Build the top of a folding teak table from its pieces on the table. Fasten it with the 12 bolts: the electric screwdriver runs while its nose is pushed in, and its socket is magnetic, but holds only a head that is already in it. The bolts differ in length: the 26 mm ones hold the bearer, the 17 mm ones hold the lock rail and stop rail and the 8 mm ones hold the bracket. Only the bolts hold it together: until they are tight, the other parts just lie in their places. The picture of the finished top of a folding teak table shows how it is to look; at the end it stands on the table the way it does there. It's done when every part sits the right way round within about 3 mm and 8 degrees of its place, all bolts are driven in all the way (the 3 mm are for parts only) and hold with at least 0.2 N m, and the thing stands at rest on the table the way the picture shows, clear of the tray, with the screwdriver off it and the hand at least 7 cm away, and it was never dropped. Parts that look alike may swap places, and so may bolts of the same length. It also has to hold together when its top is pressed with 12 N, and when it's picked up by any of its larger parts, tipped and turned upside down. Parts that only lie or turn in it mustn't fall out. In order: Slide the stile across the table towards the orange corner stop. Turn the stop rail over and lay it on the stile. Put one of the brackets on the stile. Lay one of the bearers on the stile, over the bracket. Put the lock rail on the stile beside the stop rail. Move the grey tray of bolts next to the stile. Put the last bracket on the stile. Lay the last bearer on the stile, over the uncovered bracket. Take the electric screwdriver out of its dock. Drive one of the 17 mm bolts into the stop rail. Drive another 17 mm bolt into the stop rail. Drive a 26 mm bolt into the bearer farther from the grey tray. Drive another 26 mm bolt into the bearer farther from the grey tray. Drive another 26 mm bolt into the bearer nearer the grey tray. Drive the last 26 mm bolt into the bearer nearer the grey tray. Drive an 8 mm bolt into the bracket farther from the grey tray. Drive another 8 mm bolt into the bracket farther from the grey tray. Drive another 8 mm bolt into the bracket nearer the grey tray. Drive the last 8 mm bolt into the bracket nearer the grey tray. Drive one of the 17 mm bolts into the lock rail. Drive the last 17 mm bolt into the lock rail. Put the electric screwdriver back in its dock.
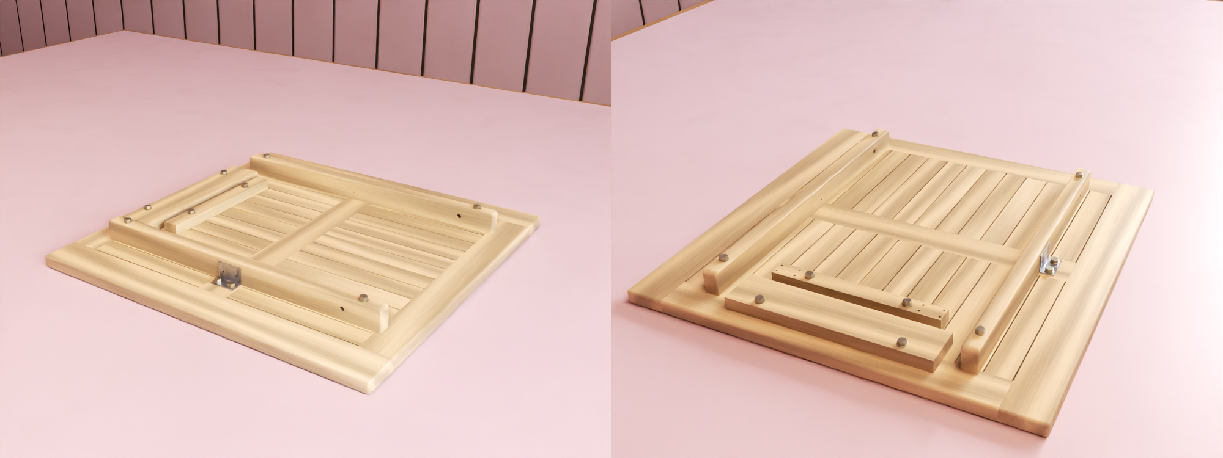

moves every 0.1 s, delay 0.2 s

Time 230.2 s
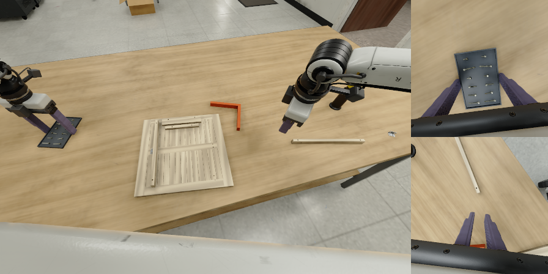C554 R568611338512597520449523417025e617527277 L360634348501600501600499494096e387558279 E504555

hold
L500500500500500500508
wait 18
L500500500500500500490
hold
hold
hold
L500499500
L501498500
L501496500
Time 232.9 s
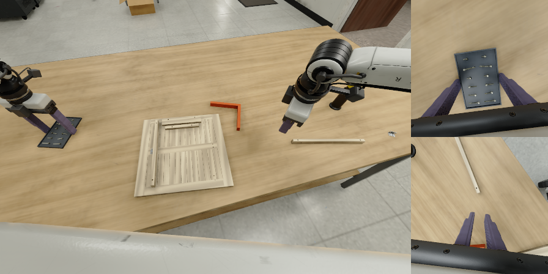C554 R568611338512597520449523417025e617527277 L360634348501600501600499494096e387558279 E504555

L501492500
L500488500
L499484501
L499480501
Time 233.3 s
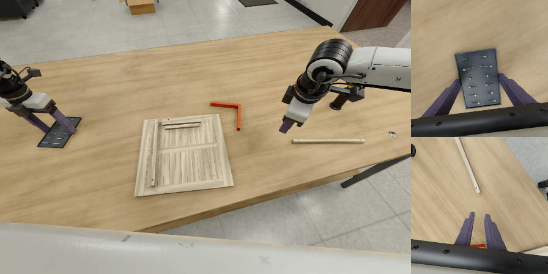C555 R568611337512597520449523417025e617527277 L361633348501600501600499494096e387558278 E504555

L500482500
L501487499
L502491499500501500500
L502493498500502500500
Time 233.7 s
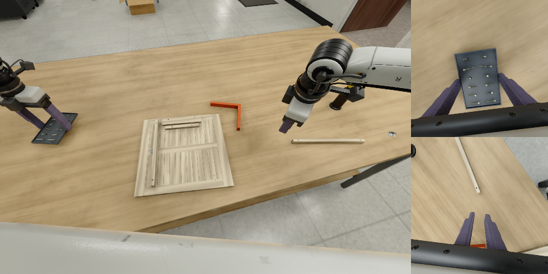C555 R568611338512597520449523417025e617527277 L360627348501600501600499494096e386556278 E504555

L503495496500503500500
L505497495500504500500
L507497494500505500500
L509496492500506500500
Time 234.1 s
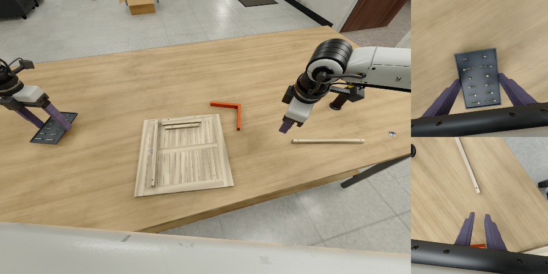C555 R568611338512597520449523417025e617527277 L361626347501600501600499491096e384556276 E504555

L511496490500507500500
L513496489500508499500
L515496488500510499500
L516496486500511500500e491503483
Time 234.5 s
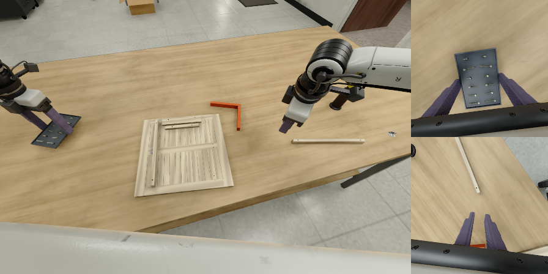C555 R568611338512597520449523417025e617527277 L366626344501600501598499481096e381557271 E504555

L519496485500512500500
L520497484500513500500
L520498482500514500500
L521499481500514499500
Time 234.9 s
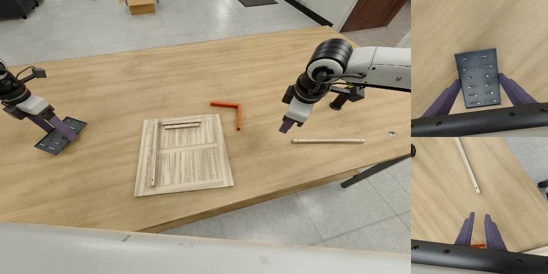C555 R568611337512597520449523417025e617527277 L372625338501600501594499466096e377558263 E504555

L523498481499515499500
L524497481499516500500
L525496482500516500500
L524496481500515500500
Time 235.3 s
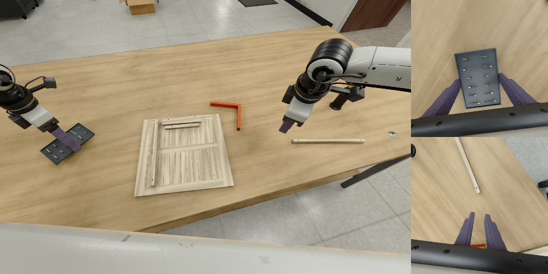C555 R568611338512597520449523417025e617527277 L383626330501600501583499444096e373555256 E504555

L524496480499515499500
L523496480499515499500
L522496481500515500500
L521497481500514500500
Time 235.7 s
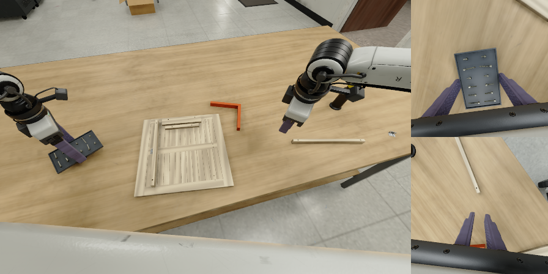C555 R568611338512597520449523417025e617527277 L393626321502600500567499426096e370552251 E504555

L520498483500514500500
L518498484499513500500
L518498485500512500500
L517497485500510499500
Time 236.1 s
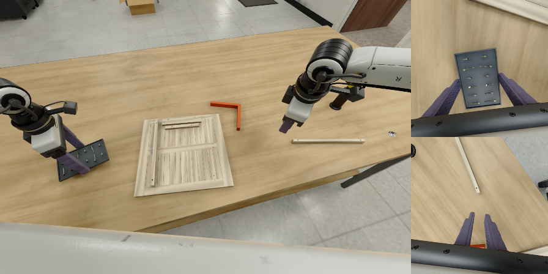C555 R568611338512597520449523417025e617527277 L401626314501600500551500414096e368549247 E504555

L515497486500509500500
L512497489499509500500
L511497491499508500500
L509497492500506500500
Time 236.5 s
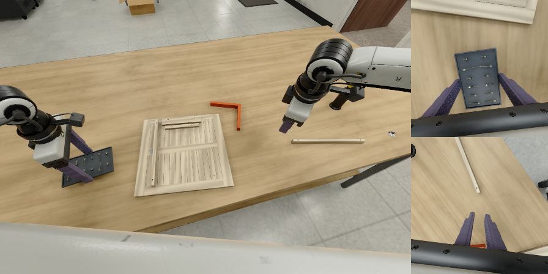C555 R568611338512597520449523417025e617527277 L409626307501600500535499406096e368547246 E504555

L507497494500504500500
L505498496500503500500
L504498497
L503499498500501500500
